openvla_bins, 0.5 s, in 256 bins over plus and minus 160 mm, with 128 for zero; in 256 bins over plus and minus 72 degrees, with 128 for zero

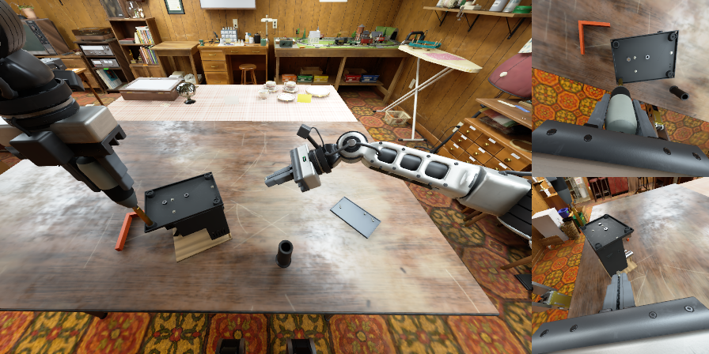R 12 10 470, -86 36 37, 0 -72 70, 2. L -261 9 299, -1 69 72, 100 -6 7, 37. Base. Head 0 46. Camera 563, 0 -70 -72

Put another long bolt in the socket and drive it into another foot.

128 128 128 128 128 128 0 180 93 119 125 132 130 62 128 128 128 128 128
